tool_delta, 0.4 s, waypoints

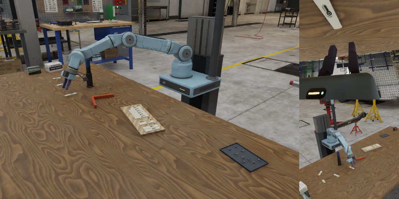R -492 489 1292, -35 87 -35, 70 0 -71, 28. Base. Camera 551, 0 40 92, 100 0 0

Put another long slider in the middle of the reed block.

R521489539500498500500
